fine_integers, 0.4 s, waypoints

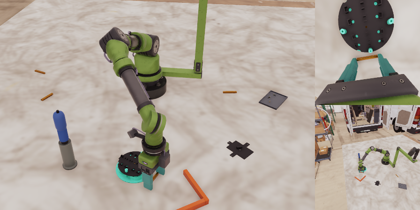R 519 106 19, 0 0 -100, -91 41 0, 60. Camera 1184 208 787, -80 -11 -59, -13 99 0
51854,10567,1861,-17041,26382,19,6044

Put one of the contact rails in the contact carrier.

51858,10561,2309,-17036,26370,16,4954
